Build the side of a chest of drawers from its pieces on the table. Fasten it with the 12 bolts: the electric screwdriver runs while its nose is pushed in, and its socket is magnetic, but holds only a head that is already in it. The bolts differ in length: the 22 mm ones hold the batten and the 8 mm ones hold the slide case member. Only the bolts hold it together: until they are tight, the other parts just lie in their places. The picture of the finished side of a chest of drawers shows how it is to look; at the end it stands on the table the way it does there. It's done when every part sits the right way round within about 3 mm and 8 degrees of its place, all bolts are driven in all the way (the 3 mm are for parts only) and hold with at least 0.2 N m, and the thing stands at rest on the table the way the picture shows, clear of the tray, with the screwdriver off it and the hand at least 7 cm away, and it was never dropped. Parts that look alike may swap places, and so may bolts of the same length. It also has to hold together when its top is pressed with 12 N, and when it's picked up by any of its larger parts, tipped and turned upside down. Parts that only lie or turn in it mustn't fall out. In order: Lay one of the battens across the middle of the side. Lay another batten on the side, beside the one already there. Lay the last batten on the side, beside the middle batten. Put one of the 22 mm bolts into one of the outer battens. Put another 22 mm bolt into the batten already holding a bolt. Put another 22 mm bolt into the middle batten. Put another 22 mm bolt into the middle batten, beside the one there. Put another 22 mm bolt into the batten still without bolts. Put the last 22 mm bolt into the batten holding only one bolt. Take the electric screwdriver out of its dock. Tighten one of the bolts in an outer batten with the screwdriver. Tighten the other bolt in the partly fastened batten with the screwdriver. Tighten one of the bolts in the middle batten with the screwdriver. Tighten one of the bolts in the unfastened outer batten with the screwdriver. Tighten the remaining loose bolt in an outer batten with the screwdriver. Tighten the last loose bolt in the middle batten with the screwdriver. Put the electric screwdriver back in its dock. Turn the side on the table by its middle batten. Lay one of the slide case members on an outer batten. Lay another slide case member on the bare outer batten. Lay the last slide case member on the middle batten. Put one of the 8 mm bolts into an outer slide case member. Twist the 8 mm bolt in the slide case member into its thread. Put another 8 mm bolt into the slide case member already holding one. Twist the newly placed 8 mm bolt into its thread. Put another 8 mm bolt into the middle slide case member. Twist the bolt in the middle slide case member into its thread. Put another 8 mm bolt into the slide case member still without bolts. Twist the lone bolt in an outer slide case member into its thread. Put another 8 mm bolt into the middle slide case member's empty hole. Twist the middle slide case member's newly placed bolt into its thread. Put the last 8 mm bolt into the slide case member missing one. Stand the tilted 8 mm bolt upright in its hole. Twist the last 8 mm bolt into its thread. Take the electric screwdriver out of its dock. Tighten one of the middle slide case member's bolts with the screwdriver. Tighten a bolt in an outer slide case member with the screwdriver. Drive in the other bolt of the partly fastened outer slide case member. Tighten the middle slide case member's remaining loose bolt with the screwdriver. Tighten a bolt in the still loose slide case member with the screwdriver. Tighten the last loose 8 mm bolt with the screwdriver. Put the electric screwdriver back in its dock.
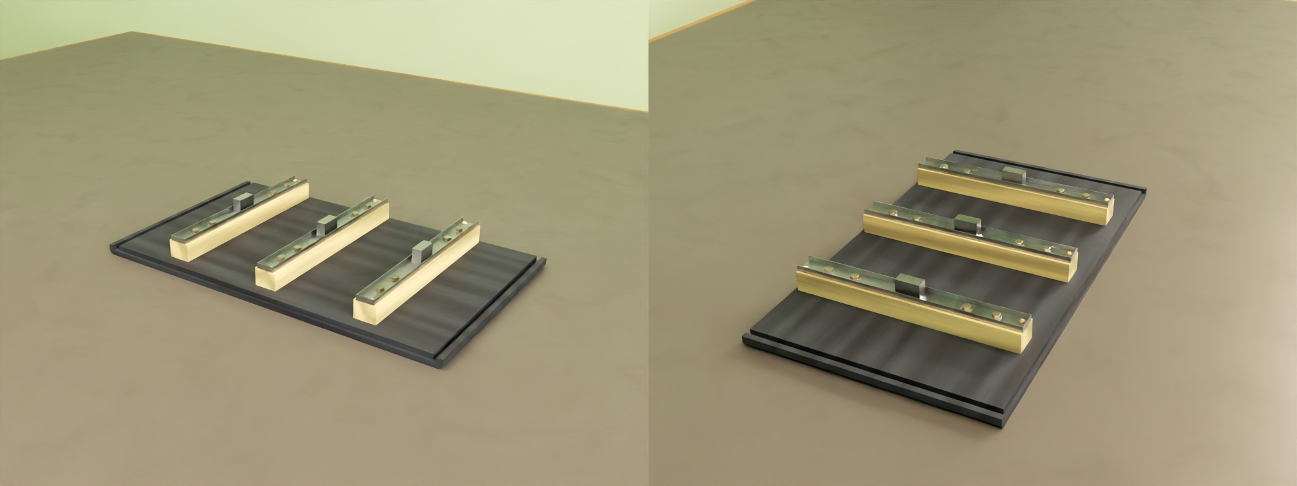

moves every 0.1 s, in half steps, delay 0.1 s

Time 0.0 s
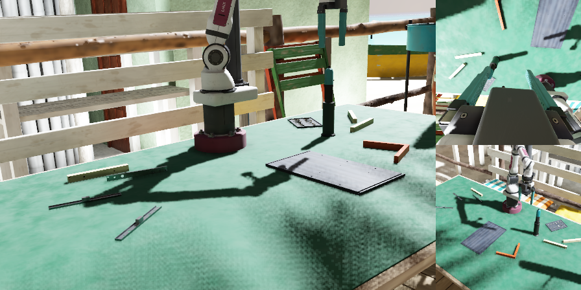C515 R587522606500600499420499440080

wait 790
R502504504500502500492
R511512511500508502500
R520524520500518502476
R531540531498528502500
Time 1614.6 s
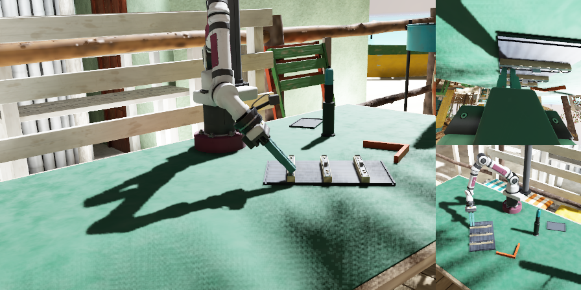C515 R544590518564576493514497599007

hold
hold
hold
hold
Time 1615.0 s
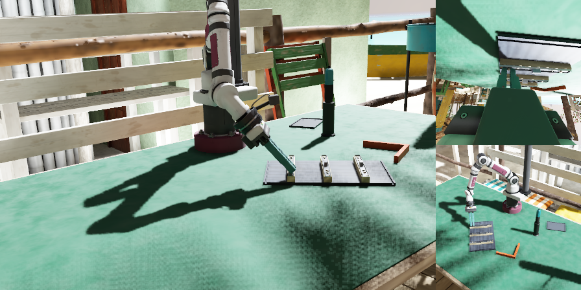C515 R544590518564576493514497599007

hold
hold
hold
hold
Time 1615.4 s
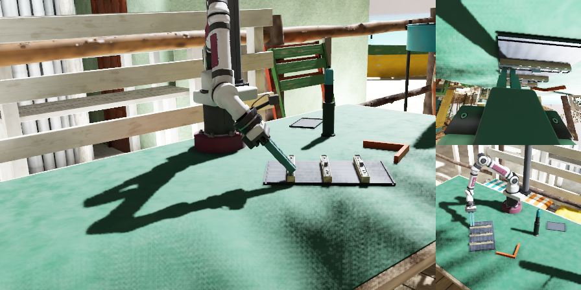C515 R544590518564576493514497599007

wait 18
R500500500500500504500
R500500500503500508500
R500500500503500512500
R500500500504500516500
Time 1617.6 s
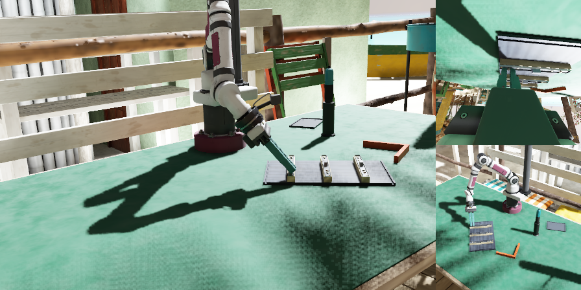C515 R544590518562578493514497599007

R500500502504500518500
R502500500504500516500
R502500498503500514500
R500500498501500510500
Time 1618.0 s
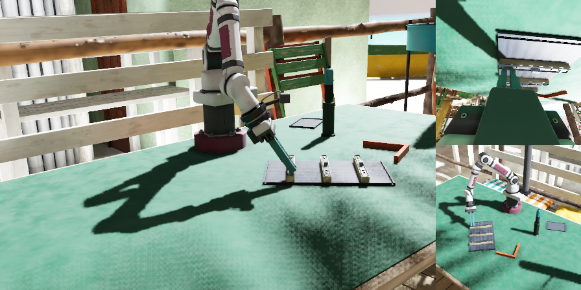C515 R544590518552585496515496599007

R500500500
hold
hold
hold
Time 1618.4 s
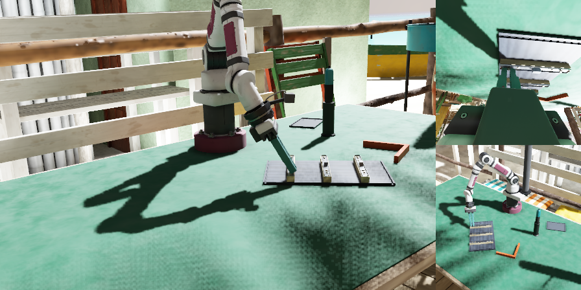C515 R544590518548587496515496599007

hold
hold
hold
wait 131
R500500500500500498500
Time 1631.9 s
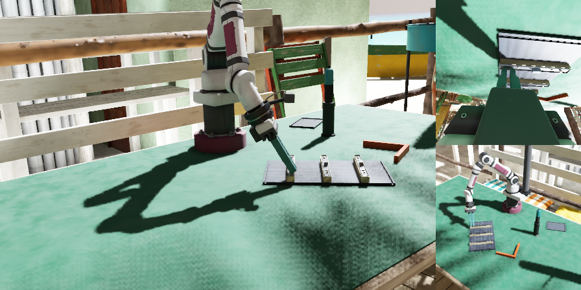C515 R544590518548587496515496599007

R500500500500500496500
R500500502499500490500
R500500502497500486500
R500500502496500482500
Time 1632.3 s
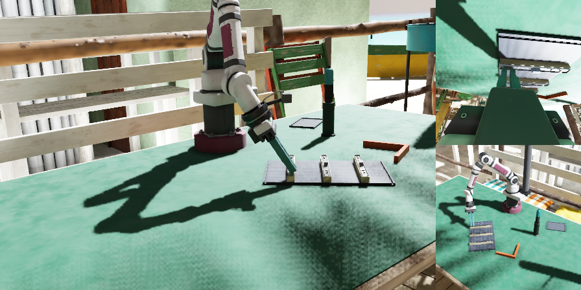C515 R544590518552586496515496599007

R498500500496500480500
R498498500494500481500
R498498500494500481500
R498500500496500480500
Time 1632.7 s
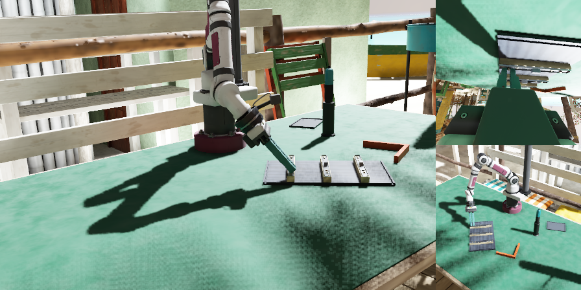C515 R544590519563577493514498599007

R500500498496500484500
R500498498497500488500
R500498498497500490500
hold
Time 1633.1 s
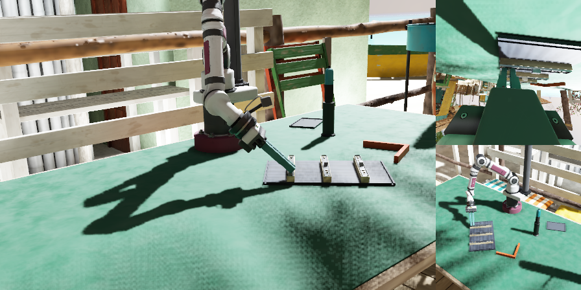C515 R544590518572569490514499599007

hold
hold
hold
hold
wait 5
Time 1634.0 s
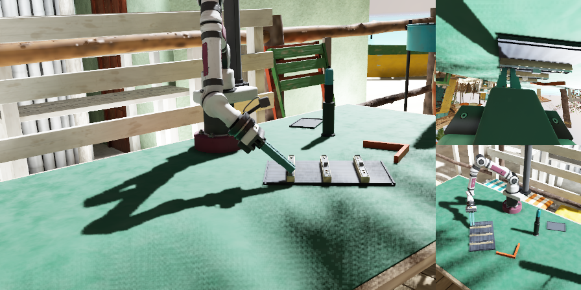C515 R544590518573568490514499599007

hold
R500500500
hold
hold
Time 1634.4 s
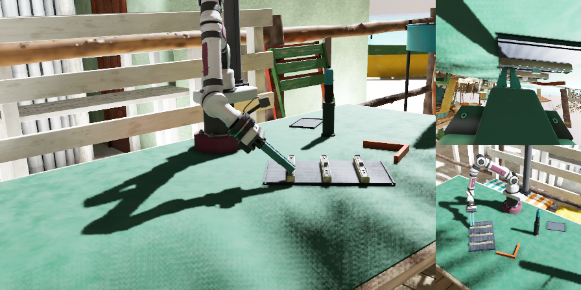C515 R544590518573567490514499599007

hold
hold
hold
hold
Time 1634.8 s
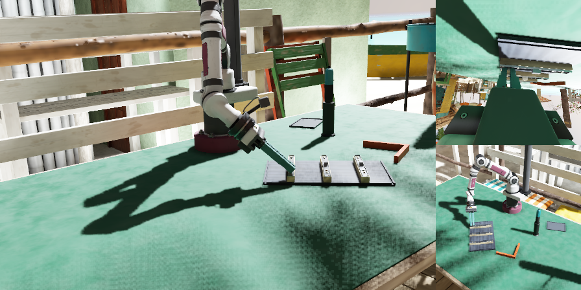C515 R544590518573567490514499599007

hold
hold
hold
hold
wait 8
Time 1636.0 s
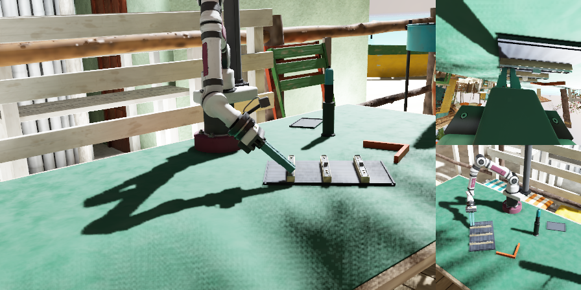C515 R544590518573567490514499599007

hold
hold
hold
hold
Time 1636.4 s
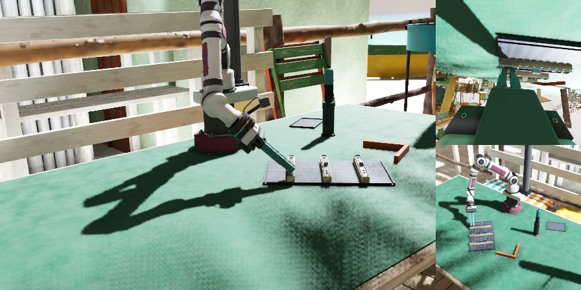C515 R544590518573567490514499599007

hold
hold
hold
hold
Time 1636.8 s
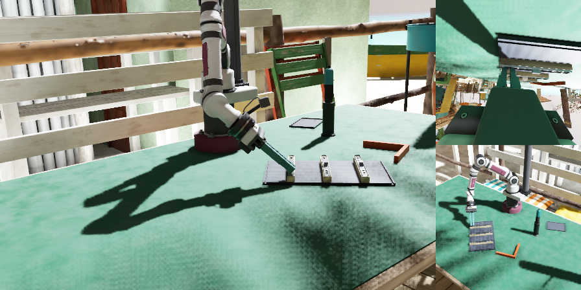C515 R544590518573567490514499599007

hold
hold
hold
hold
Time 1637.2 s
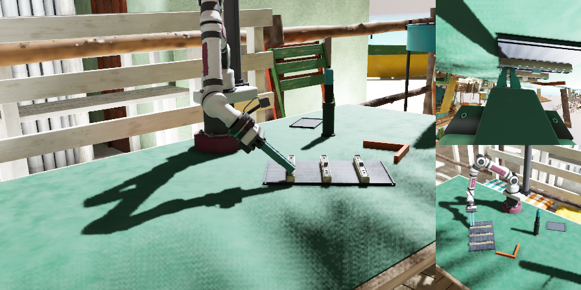C515 R544590518573567490514499599007

hold
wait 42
R500504502
hold
hold
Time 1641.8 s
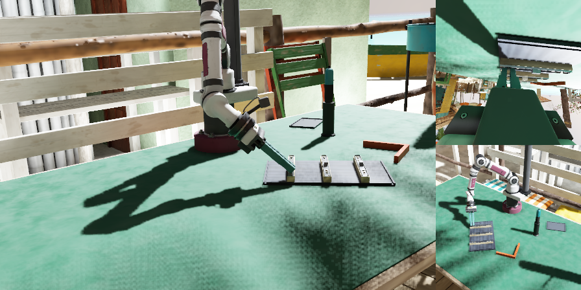C515 R544590518573567490514499599007

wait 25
R500500500500500500514
R500500500500500500504
hold
hold
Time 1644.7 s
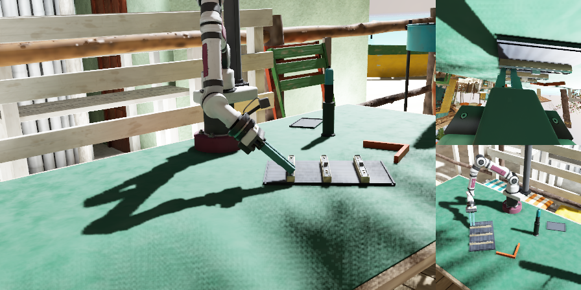C515 R544590518573567490514500599017

hold
hold
hold
hold
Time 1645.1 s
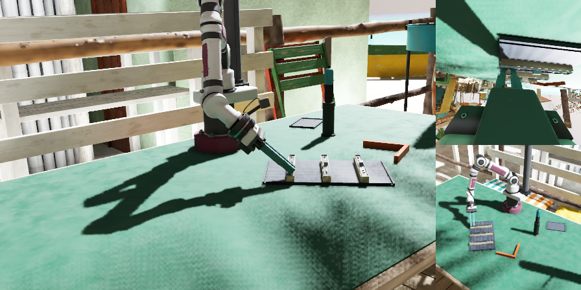C515 R544590519573567490514499599011

hold
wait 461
R500498500
R500494500
R500490500
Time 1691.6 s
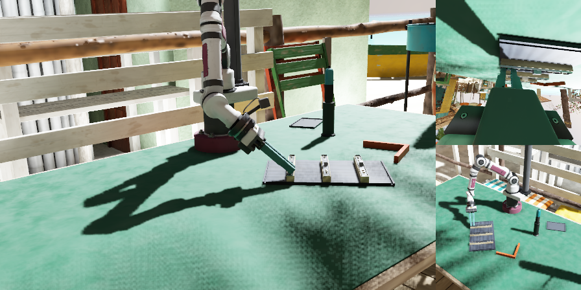C515 R544590519573567490514499599011

R500486500
R498486500499492506500
R496490500498482518500
R496494500499470528500
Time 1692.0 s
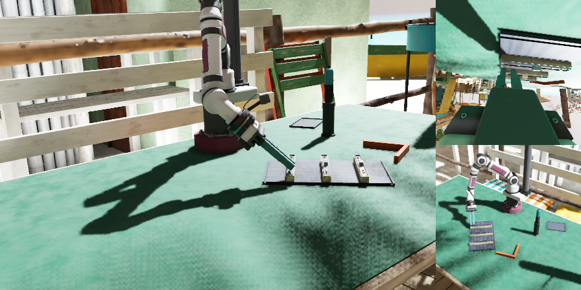C515 R543587519572569491512500599011

R496498498498462536500
R494502499495458545500
R492502499491458549500
R490502499487460550500
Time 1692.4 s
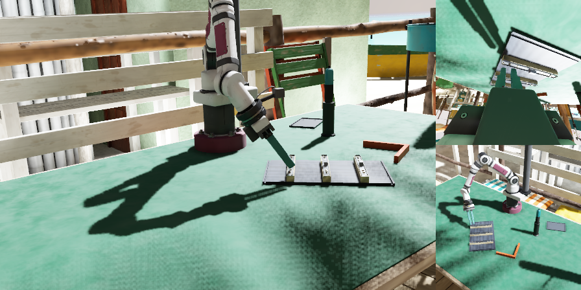C515 R542587519552585506486502599011

R492502499485462550500
R494502499483464546500
R494504499484470542500
R496506498487478532500
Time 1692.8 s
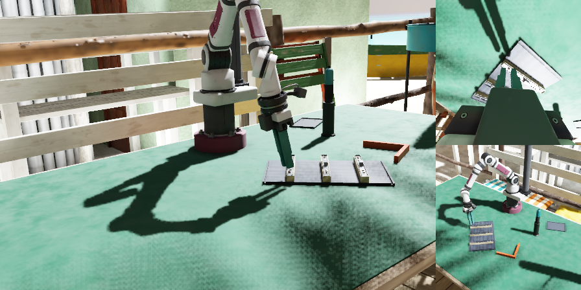C515 R540588518517598506457502590011

R498510498492486519500
R500510498497492508500
hold
R498502500500500502500
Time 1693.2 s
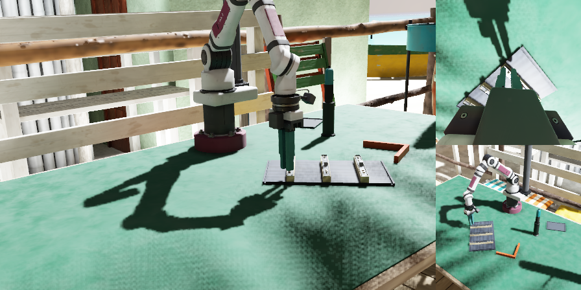C515 R540589518501600500447500585011

hold
R500500500
hold
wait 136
R500502500500496500500
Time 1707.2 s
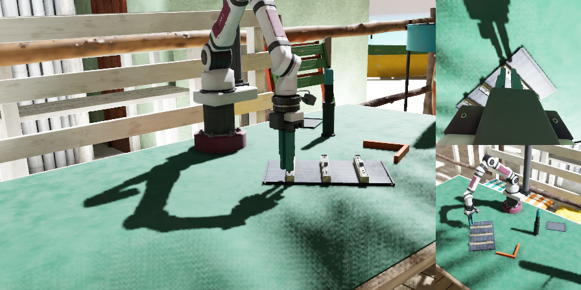C515 R540589518500600500447500585011

R500504500500492500500
R500506500500490500500
R500506500500490500500
R500506500500494500500
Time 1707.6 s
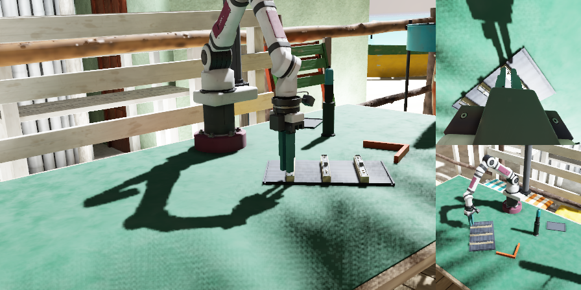C515 R540590518500600500443500582011

R500506502
hold
hold
hold
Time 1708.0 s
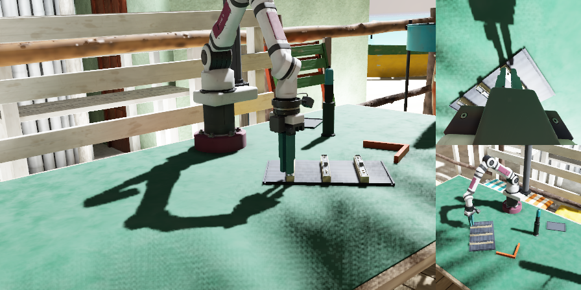C515 R540591518500600500440500580011

hold
hold
hold
hold
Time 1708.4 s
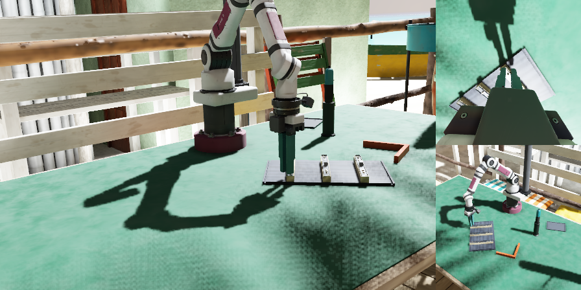C515 R540591518500600500440500580011

hold
hold
hold
hold
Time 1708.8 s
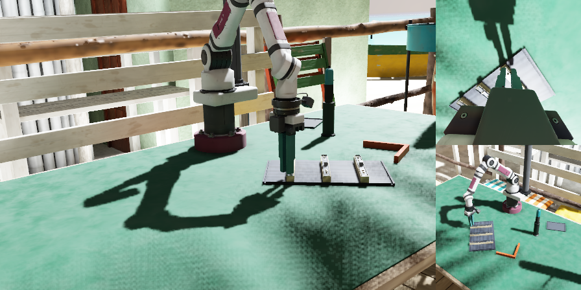C515 R540591518500600500440500580011

hold
hold
hold
hold
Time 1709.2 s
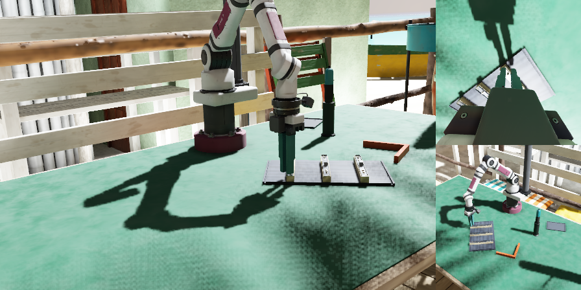C515 R540591518500600500440500580011

hold
hold
hold
hold
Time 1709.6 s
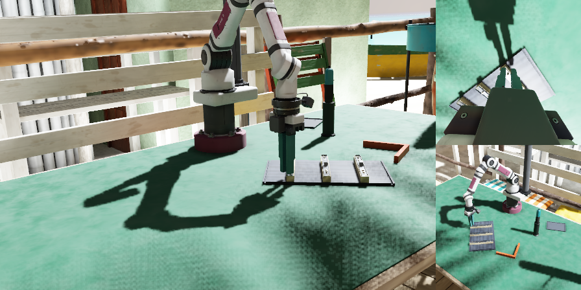C515 R540591518500600500440500580011

hold
hold
hold
hold
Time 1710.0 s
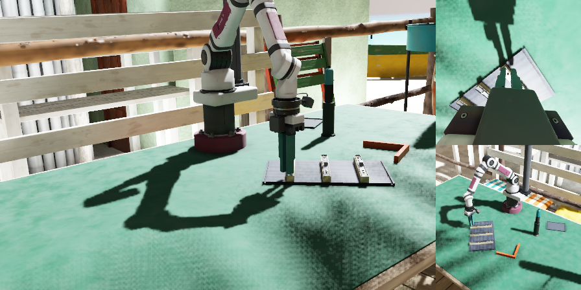C515 R540591518500600500440500580011

hold
hold
hold
hold
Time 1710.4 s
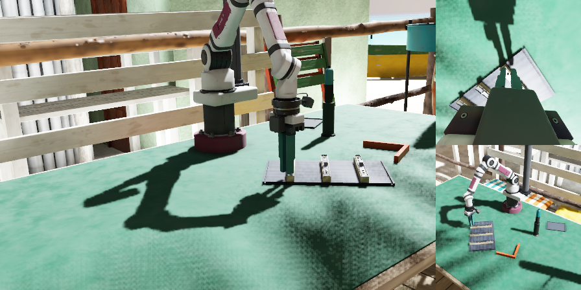C515 R540591518500600500440500580010

hold
hold
hold
hold
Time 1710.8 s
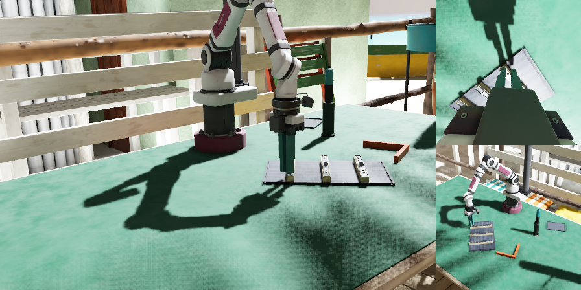C515 R540591518500600500440500580011

hold
hold
hold
hold
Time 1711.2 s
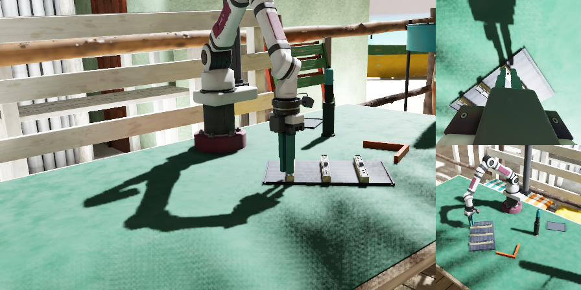C515 R540591518500600500440500580011

hold
hold
hold
hold
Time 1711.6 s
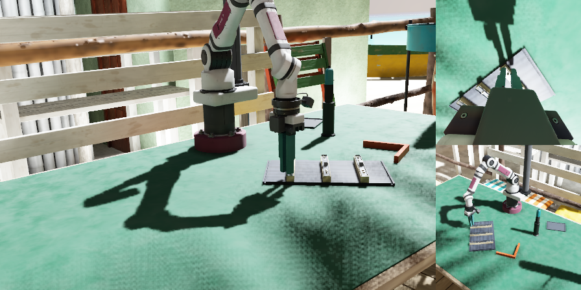C515 R540591518500600500440500580011

hold
hold
hold
hold
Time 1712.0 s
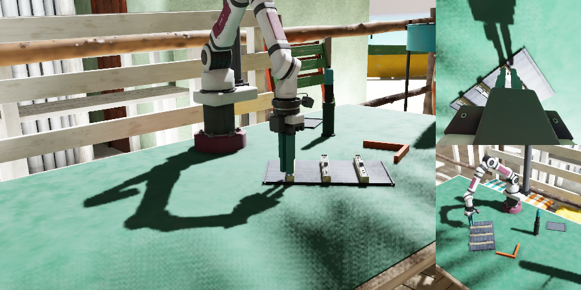C515 R540591518500600500440500580011

hold
hold
hold
hold
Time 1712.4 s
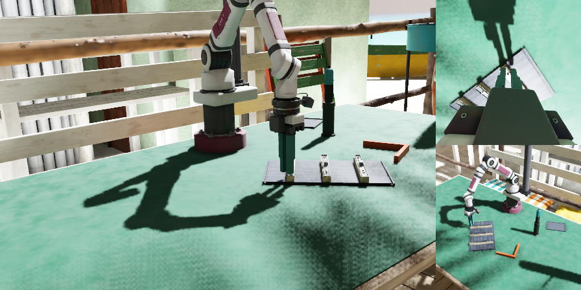C515 R540591518500600500440500580011

hold
hold
hold
hold
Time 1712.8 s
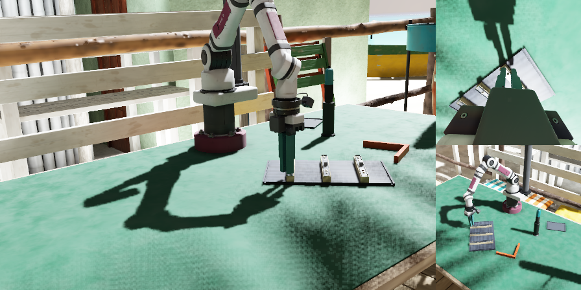C515 R540591518500600500440500580011

hold
hold
hold
hold
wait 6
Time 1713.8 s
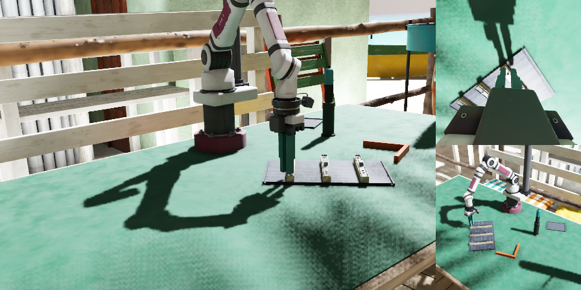C515 R540591518500600500440500580011

hold
hold
hold
hold
hold
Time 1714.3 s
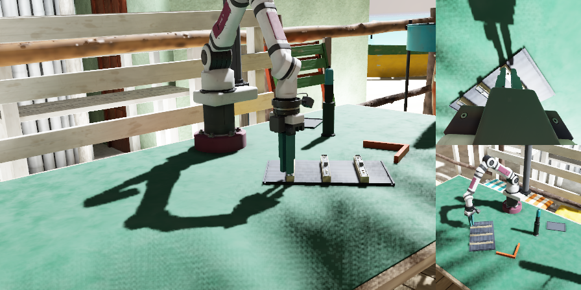C515 R540591518500600500440500580011

hold
hold
hold
hold
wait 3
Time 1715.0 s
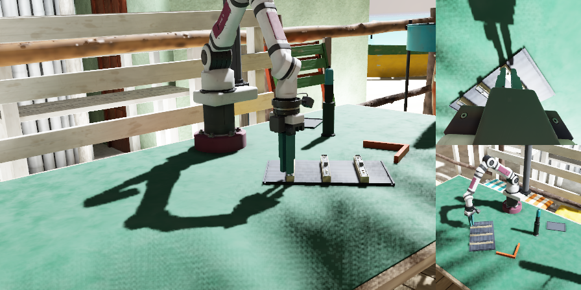C515 R540591518500600500440500580011

hold
hold
hold
hold
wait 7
